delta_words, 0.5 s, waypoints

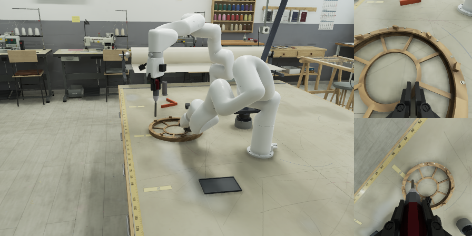R -104 377 1470, -1 100 1, 55 0 83, 32. L 69 611 1463, -15 70 70, 98 1 20, 7. Camera 645, 1 35 93, 100 -2 0

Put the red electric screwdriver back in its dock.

R left 43 up 21 away 107 cw 11 close 32 L right 1 down 4 near 1 tipaway 0 open 2
